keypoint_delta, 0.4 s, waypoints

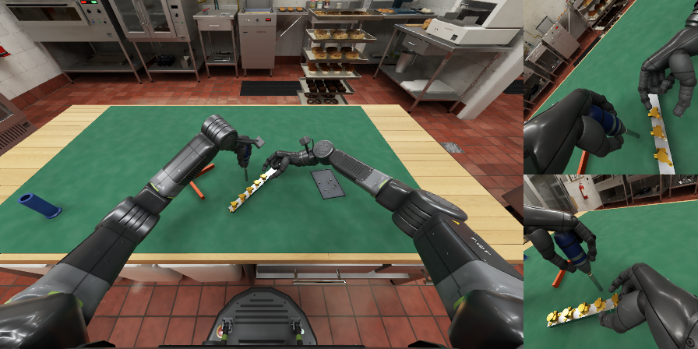R 25 515 452, -70 59 -41, -45 9 89, 24, tips 15 20 124, 15 74 126, 6 43 74, -10 40 66, -21 39 59. L -67 468 474, 1 100 0, -26 0 -97, 32, tips 16 -23 125, 23 -70 125, 6 -70 125, -10 -41 64, -21 -39 58. Base. Head 0 46. Camera 591, 0 76 65, 100 0 0

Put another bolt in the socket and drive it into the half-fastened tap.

R500500500t500500500i500500500m500500499r500500500l500500499 L501501500500500509496501491t499494500i500504500m501504500r500500502l500500502 B500500500
